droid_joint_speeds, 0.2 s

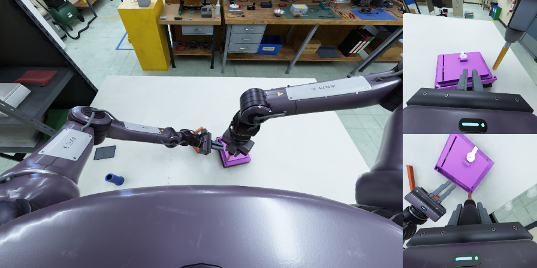R joints 100 39 -117 125 -68 -5 30, 350 -136 208, -1 1 -100, -60 -80 0, 34. L joints 66 21 -126 79 11 23 -120, 419 -107 100, -5 -90 -43, -100 5 0, 10. Torso joints 826. Base. Head 0 60. Camera 123 -2 760, 50 0 -87, 0 -100 0

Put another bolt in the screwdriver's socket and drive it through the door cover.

[-0.12, 0.11, -0.11, 0.05, 0.09, -0.20, -0.09, 1.00, -0.10, -0.25, 0.02, -0.27, -0.04, 0.06, -0.01, 0.91, 0.000, 0.000, 0.000, 0.00, 0.00, 0.00]
